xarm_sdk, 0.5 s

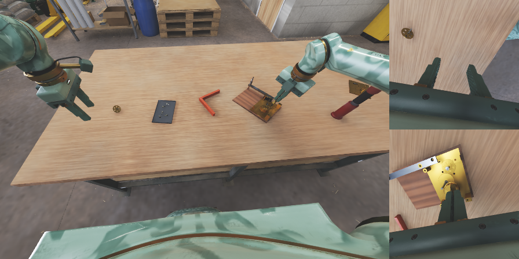R 563 -413 105, 12 2 -99, -84 -53 -11, 3. L 489 323 183, 0 -1 -100, -99 -15 0, 51. Base. Camera 173 -6 511, 54 -5 -84, -9 -100 0
right.set_servo_cartesian([563.2, -412.8, 104.8, -173.5, -3.0, -58.4])
right.set_gripper_position(21)
left.set_servo_cartesian([489.0, 322.6, 183.2, 180.0, -0.5, -81.5])
left.set_gripper_position(394)
base.move(0.0, 0.0, 0.0)

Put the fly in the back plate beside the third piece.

right.set_servo_cartesian([566.3, -428.3, 90.7, -173.6, -4.8, -61.0])
right.set_gripper_position(2)
left.set_servo_cartesian([489.2, 322.4, 182.7, 179.9, -0.4, -81.5])
base.move(0.0, 0.1, 0.0)
